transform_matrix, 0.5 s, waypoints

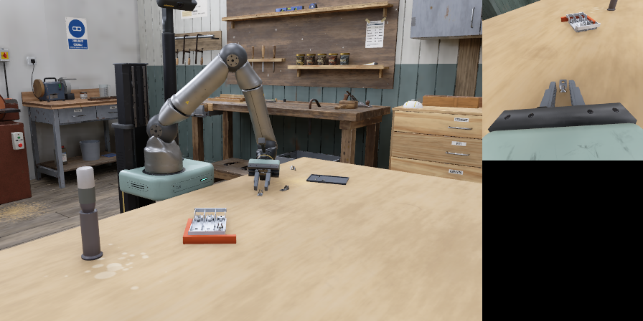R 444 78 23, 42 -78 -47, -88 -48 1, 25. Base. Camera 1265 -1087 430, -60 77 -22, 79 61 0
matrix: 0.226 -0.880 0.418 0.444 -0.408 -0.475 -0.780 0.078 0.885 0.005 -0.466 0.023; gripper: 0.025
base: 0.000 0.000 0.000

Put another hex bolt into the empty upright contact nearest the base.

matrix: 0.315 -0.898 0.307 0.460 -0.647 -0.439 -0.623 0.132 0.695 -0.002 -0.719 0.067; gripper: 0.018
